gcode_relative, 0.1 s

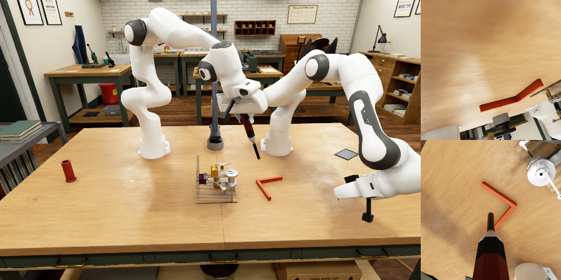R 456 96 349, -1 34 -94, -70 -67 -23, 28. L 595 435 100, -52 -54 -66, 46 -83 31, 3. Camera 1300 -54 674, -90 2 -43, 2 100 -1

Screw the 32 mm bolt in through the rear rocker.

T1 G91 G1 X0.0 Y0.0 Z0.0 A0.0 B0.0 C0.0 S0.0
T2 G91 G1 X-3.7 Y-22.0 Z1.8 A0.4 B2.7 C1.7 S0.0
